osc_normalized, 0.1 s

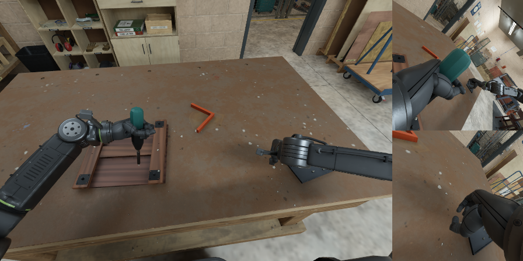R 435 -317 56, -1 0 -100, 89 -45 -1, 4, tips 15 27 91, 15 52 92, 5 36 62, -8 34 55, -18 32 50. L 469 69 216, -49 -87 -6, -86 47 21, 0, tips 13 -39 97, 19 -20 92, 6 -34 63, -8 -32 62, -19 -31 60. Base. Camera 131 -10 598, 65 -8 -76, -12 -99 0

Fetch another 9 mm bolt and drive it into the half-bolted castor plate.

[0.003, -0.113, -0.015, -0.004, 0.002, -0.108, 0.90, 0.000, 0.000, 0.000, 0.000, 0.000, 0.000, 0.000, 0.000, 0.000, 0.000, 0.000, 0.000, 0.000, 0.000, 0.000, -0.028, 0.090, 0.006, -0.063, -0.060, -0.001, 1.00, 0.000, 0.000, 0.000, 0.000, 0.000, 0.000, 0.000, 0.000, 0.000, 0.000, 0.000, 0.000, 0.000, 0.000, 0.000, 0.000, 0.000, 0.000]
